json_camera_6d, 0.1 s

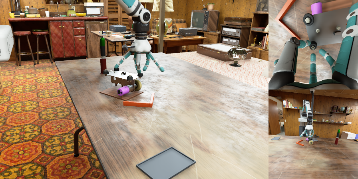R 30 -101 1160, -1 94 35, 21 -34 92, 38, tips 0 -27 146, 113 -36 129, 16 22 147, -16 22 147, -113 -37 129. Base. Camera 437, 0 -94 -35
{"arm": {"position": [0.030, -0.101, 1.160], "rotation": [-0.978, -0.082, 0.192, 0.209, -0.341, 0.916], "gripper": 0.038, "thumb": [0.000, -0.027, 0.146], "index": [0.113, -0.036, 0.129], "middle": [0.016, 0.022, 0.147], "ring": [-0.016, 0.022, 0.147], "little": [-0.113, -0.037, 0.129]}, "base": [0.000, 0.000, 0.000]}

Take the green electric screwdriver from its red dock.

{"arm": {"position": [0.030, -0.112, 1.154], "rotation": [-0.978, -0.083, 0.192, 0.209, -0.340, 0.917], "gripper": 0.038, "thumb": [0.000, -0.027, 0.146], "index": [0.113, -0.036, 0.129], "middle": [0.016, 0.022, 0.147], "ring": [-0.015, 0.022, 0.146], "little": [-0.112, -0.036, 0.129]}, "base": [0.000, 0.000, 0.000]}
